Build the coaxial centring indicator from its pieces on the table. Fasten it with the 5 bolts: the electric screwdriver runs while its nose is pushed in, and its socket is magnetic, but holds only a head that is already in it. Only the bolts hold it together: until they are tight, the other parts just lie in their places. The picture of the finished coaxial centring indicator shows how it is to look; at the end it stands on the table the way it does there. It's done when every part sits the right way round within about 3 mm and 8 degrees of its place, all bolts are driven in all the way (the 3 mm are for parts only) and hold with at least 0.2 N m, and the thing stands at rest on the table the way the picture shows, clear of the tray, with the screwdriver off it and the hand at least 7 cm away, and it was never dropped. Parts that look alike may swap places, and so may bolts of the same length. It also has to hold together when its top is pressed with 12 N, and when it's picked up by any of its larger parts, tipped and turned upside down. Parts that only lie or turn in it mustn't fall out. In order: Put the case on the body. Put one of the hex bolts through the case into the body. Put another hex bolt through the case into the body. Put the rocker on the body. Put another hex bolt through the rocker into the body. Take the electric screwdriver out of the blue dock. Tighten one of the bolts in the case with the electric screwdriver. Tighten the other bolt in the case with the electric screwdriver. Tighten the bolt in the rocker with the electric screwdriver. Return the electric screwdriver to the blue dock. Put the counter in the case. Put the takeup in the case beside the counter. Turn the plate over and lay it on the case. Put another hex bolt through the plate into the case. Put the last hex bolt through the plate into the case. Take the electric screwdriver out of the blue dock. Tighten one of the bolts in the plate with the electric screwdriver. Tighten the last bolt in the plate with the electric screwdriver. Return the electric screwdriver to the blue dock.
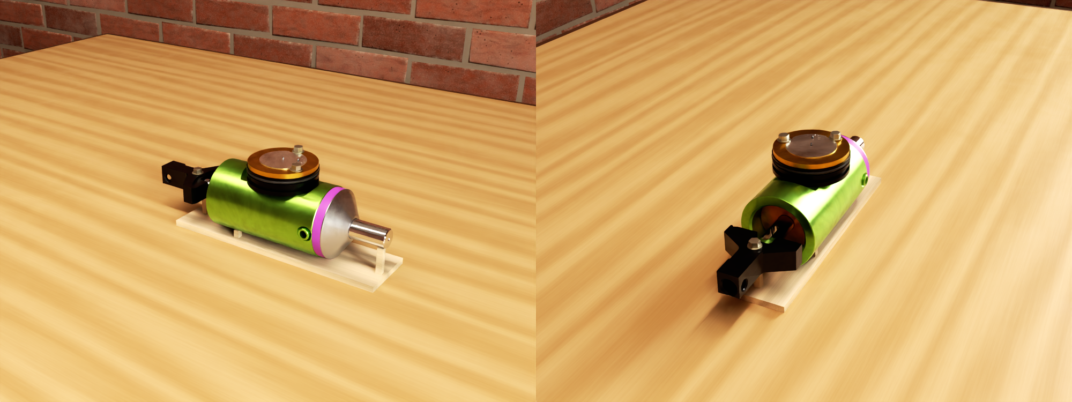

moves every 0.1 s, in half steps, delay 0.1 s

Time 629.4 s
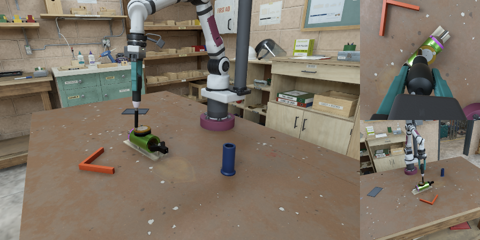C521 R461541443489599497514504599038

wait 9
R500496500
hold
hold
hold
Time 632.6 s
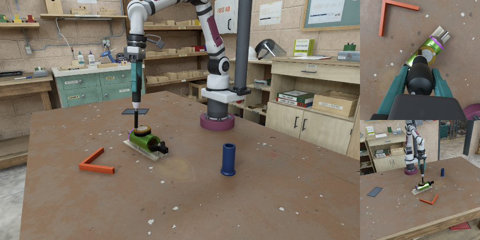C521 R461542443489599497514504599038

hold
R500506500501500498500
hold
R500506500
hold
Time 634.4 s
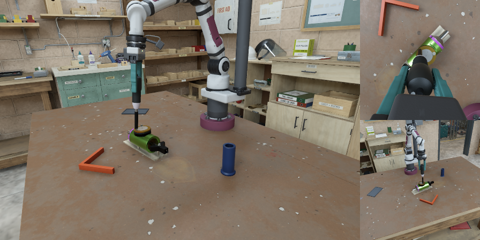C521 R461542443490599498514504599038

R491498498501500493500
R486498499501500488500
R485498496501500488500
R488498496502500491500
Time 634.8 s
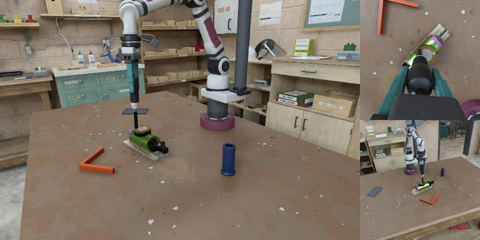C521 R459542443497600499515501599038

R491496498
R496498499
R498498499500500500500
hold
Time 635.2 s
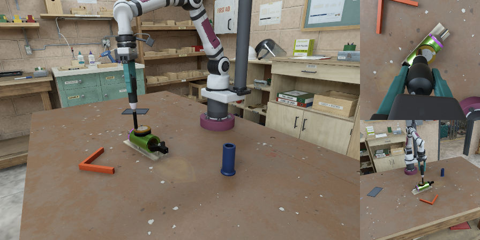C521 R457542442500600500515500599038

hold
hold
R500498500499500502500
hold
hold
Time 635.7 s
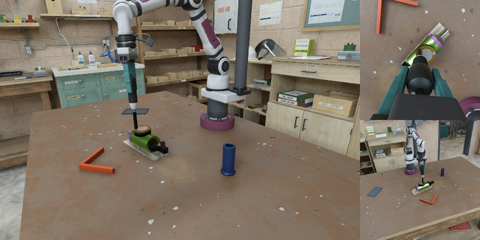C521 R457542442500600500515500599038

R498502499
R498508499
R500510500
R500512500
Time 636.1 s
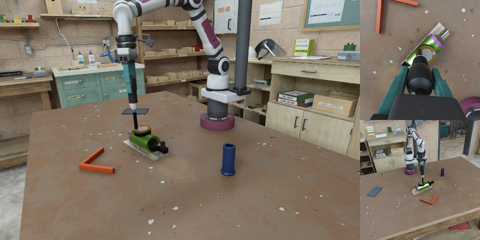C521 R457543442501600500515500599038

hold
R498508499
hold
R499510502
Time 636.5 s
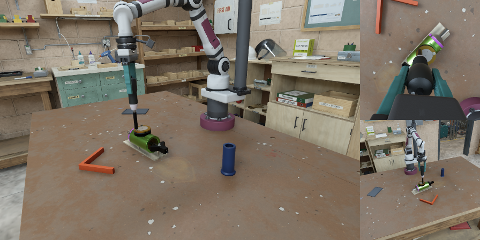C521 R457543442500600500515500599038

hold
R498510499
R498510499
hold
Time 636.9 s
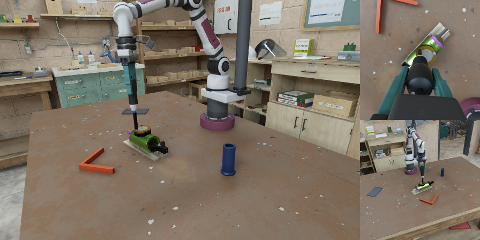C521 R457544442501600500515500599038

R500510500
hold
hold
R498510499
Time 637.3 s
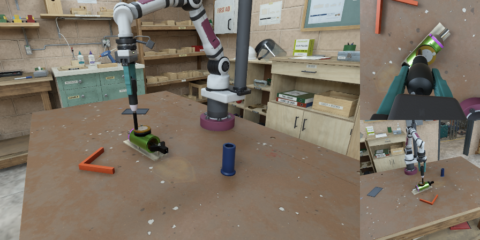C521 R458544442500600500515500599038

hold
R500510500
R499510502
hold
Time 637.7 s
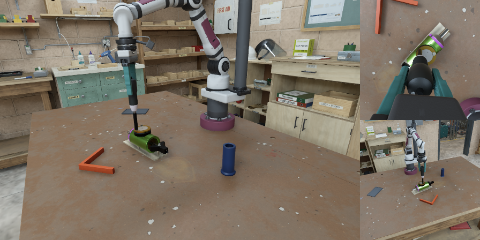C521 R457544442500600500515500599038

R498510499
R498512499
hold
hold
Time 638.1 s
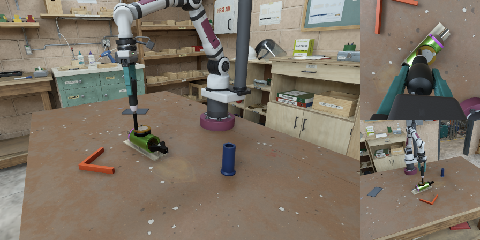C521 R457545442501600500515500599038

R500510500
hold
hold
R498510499
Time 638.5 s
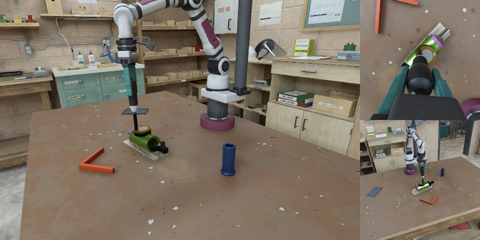C521 R457545442500600500515500599038

hold
R500510500
R500510500
hold
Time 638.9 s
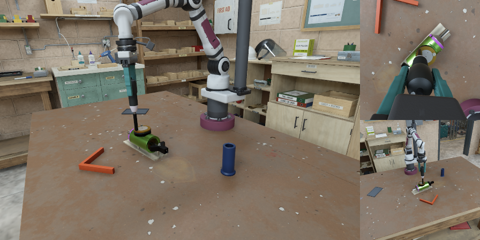C521 R457545442500600500514500599038

hold
hold
hold
hold
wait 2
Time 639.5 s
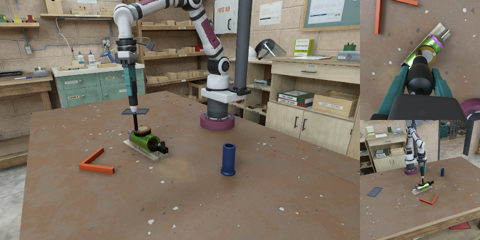C521 R457545442500600500515500599038

hold
hold
hold
hold
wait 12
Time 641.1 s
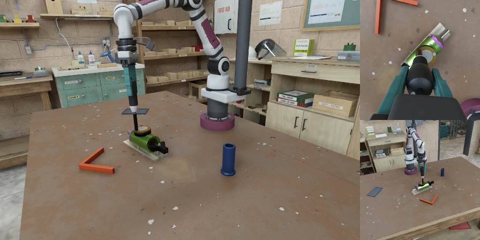C521 R457545442500600500515500599038

hold
hold
hold
hold
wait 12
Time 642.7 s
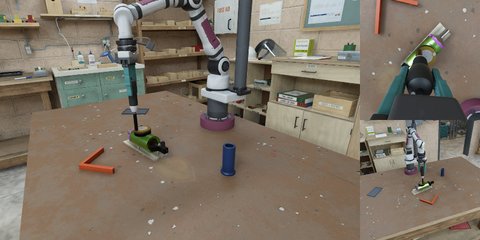C521 R457545442500600500515500599038

hold
hold
hold
hold
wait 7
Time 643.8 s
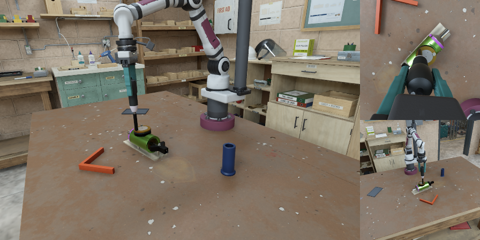C521 R457545442500600500515500599038

hold
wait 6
R500508500
R500502500
R498492499
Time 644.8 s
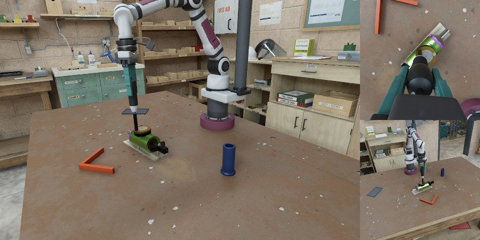C521 R457545442500600500515500599038

R498482499
R505474497499498502500
R517466491499496502500
R537472478500490500500
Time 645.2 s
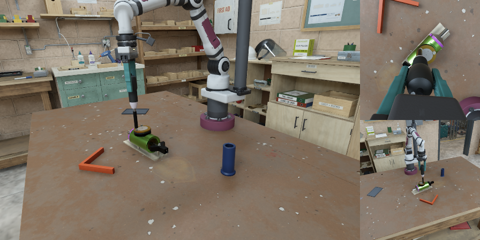C521 R458541442500600500514500599038

R556484465500484500500
R569492457500478500500
R583496456500474497500
R591500455500472497500
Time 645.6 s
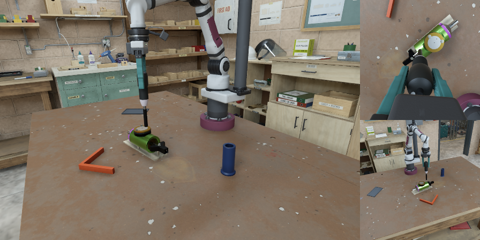C521 R474538433499600500498500600038

R595504453500472497500
R595502453500472497500
R593500453498470499500
R591498452498470499500
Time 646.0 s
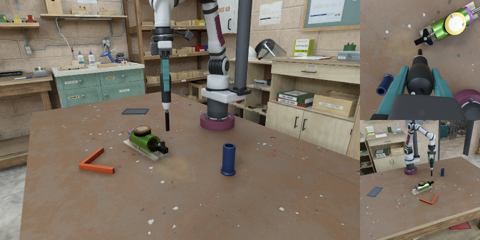C521 R491538425499600500479500598038

R594498451500470497500
R594500451500470497500
R594502451500470497500
R592502450500470497500
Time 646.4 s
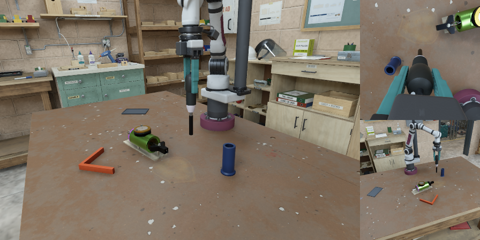C521 R511538414499600500458500591038

R591500452500470497500
R586498455498472499500
R576500461498476499500
R559502470500482497500
